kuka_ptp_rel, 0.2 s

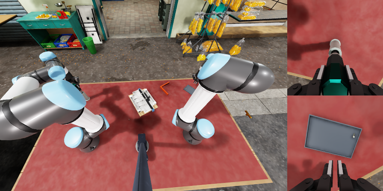R joints -34 9 116 125 91 3, 542 -584 118, 0 0 -100, 60 80 0, 7. L joints -35 -9 117 108 90 -17, 474 546 221, 1 0 -100, -30 95 0, 33. Camera -89 -4 852, 56 -4 -83, -6 -100 0

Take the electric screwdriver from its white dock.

R: PTP_REL {A1 0.90, A2 -0.07, A3 0.70, A4 1.12, A5 0.89, A6 8.99}
R: GRIP(13.4)
L: PTP_REL {A1 -0.12, A2 -1.30, A3 -4.49, A4 -5.79, A5 -0.01, A6 -0.12}
L: GRIP(0.0)
